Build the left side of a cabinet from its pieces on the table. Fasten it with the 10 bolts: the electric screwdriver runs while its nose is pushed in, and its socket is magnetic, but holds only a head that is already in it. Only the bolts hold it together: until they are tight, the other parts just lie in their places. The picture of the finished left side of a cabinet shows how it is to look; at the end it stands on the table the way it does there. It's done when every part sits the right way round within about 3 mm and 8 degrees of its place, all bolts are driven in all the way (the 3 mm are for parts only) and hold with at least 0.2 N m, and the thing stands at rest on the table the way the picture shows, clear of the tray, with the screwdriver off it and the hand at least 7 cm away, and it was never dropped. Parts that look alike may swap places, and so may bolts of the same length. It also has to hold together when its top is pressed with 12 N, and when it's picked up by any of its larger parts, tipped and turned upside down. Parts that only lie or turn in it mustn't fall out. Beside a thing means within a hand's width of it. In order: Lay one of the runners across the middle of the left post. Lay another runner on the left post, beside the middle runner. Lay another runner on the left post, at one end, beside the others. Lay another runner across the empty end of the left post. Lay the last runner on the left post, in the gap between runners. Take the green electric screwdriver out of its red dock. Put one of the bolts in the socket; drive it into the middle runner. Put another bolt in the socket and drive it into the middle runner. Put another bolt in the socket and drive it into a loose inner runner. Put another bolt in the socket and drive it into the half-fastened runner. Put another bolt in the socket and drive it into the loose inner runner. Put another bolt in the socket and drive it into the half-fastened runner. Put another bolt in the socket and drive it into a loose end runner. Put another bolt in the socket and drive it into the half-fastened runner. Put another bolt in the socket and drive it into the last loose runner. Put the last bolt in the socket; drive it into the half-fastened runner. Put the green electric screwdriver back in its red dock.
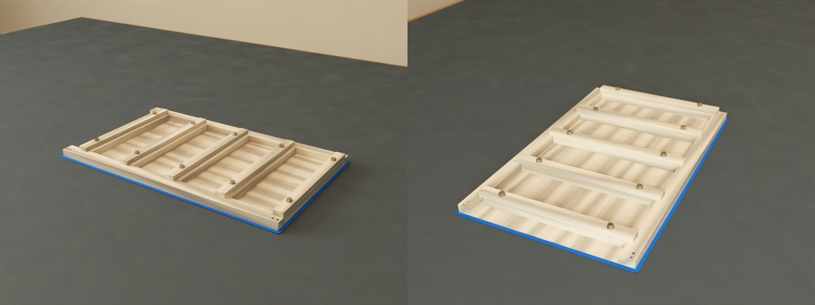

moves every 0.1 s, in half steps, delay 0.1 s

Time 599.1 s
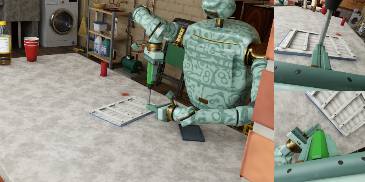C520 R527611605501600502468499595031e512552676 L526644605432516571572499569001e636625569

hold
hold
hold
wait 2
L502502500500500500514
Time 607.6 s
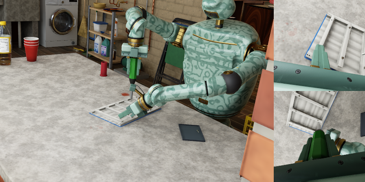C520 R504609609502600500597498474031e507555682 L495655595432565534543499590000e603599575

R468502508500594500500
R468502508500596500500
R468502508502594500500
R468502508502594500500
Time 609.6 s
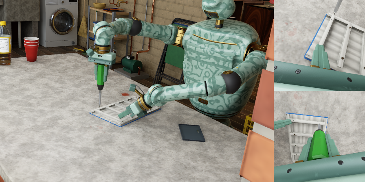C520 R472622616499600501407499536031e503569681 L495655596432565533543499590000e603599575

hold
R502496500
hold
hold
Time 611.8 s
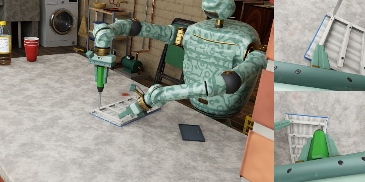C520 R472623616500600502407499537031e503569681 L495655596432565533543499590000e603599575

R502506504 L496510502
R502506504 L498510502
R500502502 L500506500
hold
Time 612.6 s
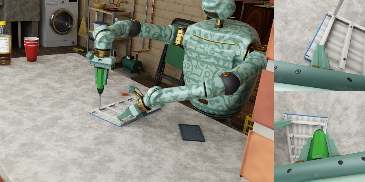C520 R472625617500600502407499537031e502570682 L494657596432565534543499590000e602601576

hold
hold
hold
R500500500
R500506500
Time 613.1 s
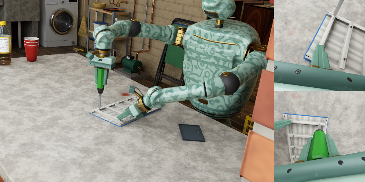C520 R472625617500600502407499537031e502571682 L494657596432565534543499590000e602601576

R502508500
R502508500
R502508502
R500508502
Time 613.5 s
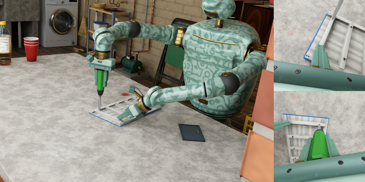C520 R472628617499600502407499537031e502572682 L494657596432565534543499590000e602601576

R500508502
R500510500
hold
hold
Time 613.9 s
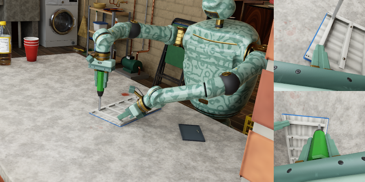C520 R472628617499600502407499537031e502572682 L495657596432565533543499590000e602601576

R500508502
hold
R500508500
hold
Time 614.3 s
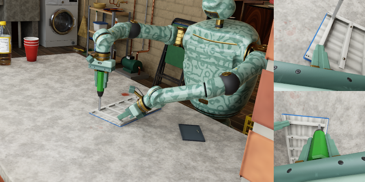C520 R472629617499600502407499537031e502572682 L495657596432565533543499590000e602601576

hold
R500508502
hold
hold
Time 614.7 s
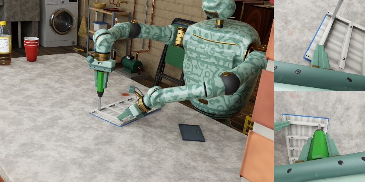C520 R472629617499600501407499537031e502573682 L495657596432565534543499590000e602601576

hold
hold
hold
hold
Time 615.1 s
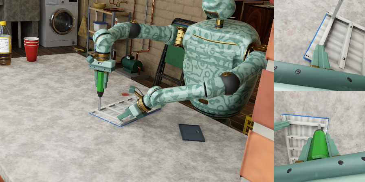C520 R472629617499600501407499537031e502573682 L495657596432565534543499590000e602601576

hold
hold
hold
hold
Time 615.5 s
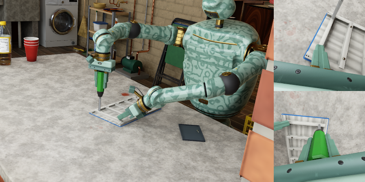C520 R472629617499600501407499537031e502573682 L495657596432565534543499590000e602601576

hold
R500508500
hold
R500508500
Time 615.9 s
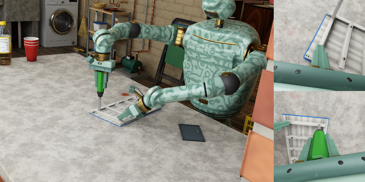C520 R472629617499600502407499537031e502573682 L495657596432565534543499590000e602601576

R500510502
hold
hold
hold
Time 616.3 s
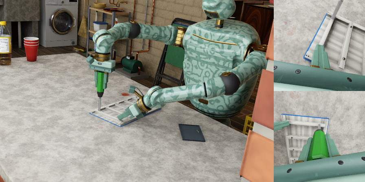C520 R472629617499600501407499537031e501573682 L495657596432565533543499590000e602601576

hold
R500510500
hold
hold
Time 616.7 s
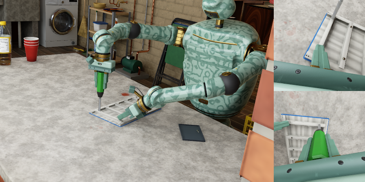C520 R472630617499600502407499537031e502573682 L495657596432565533543499590000e602601576

hold
hold
R500510502
hold
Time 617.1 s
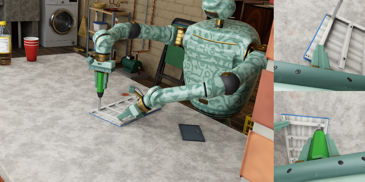C520 R472630617499600502407499537031e502573682 L495657596432565533543499590000e602601576

hold
R500510500
hold
hold
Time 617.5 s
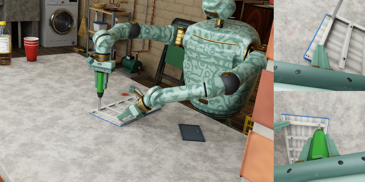C520 R472630617499600502407499537031e502573682 L495657596432565533543499590000e602601576

hold
hold
R500510500
hold
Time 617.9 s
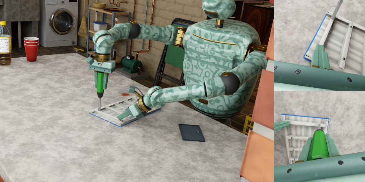C520 R472630617499600502407499536031e502573682 L495657596432565533543499590000e602601576

R500510500
hold
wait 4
R500512502
hold
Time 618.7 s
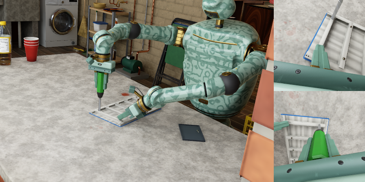C520 R472630617499600502407499537031e502573682 L495657596432565533543499590000e602601576

R500510500
hold
hold
hold
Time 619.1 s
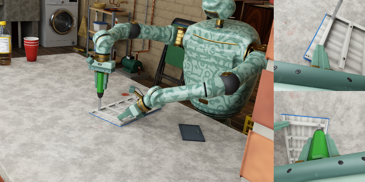C520 R472630617499600502407499537031e502573682 L495657596432565533543499590000e602601576

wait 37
R500502500
R500492500
R500476500
R500458502
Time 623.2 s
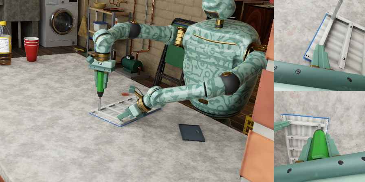C520 R472628616500600502407499537031e502572682 L494657596432565534543499590000e602601576

R502446502
R502450502
R500462502 L502490500
R500476502 L504476500
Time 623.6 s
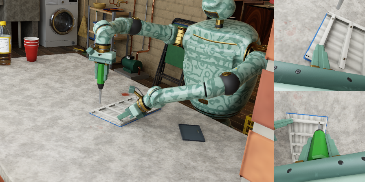C520 R472618617500600502407499537031e503567681 L495657596432565534543499590000e602600576

R502486502 L522464497500498494500
L548466496499494484514
L574478494499490478507
L592496493499490472494
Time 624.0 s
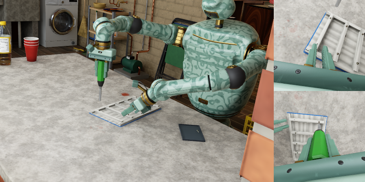C520 R472617617500600502407499537031e503566681 L504650595437572530539496592009e608588569

L600506491498488470500
L600508491498486470505
L600504491496486470500
L600500493496488470503
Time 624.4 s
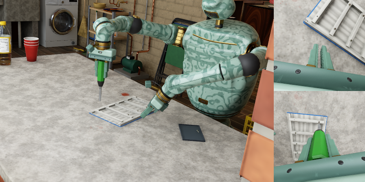C520 R472617617500600502407499537031e503566681 L525652593451584523528490596008e616573565

L600500493496486470500
L600500493494486470500
L602498491494484470500e536460494
L600498491494484470505e540476490
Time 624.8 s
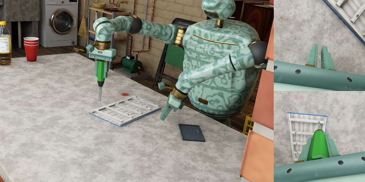C520 R472617617500600502407499537031e503566681 L547652591468593515514489598011e624562563

Re498508500 L602500491492484470500e545494484
R502498500 L604502491491484472500e545498484
Re500502500 L602504491491484472500e543498486
L600504489491484472504e543502488
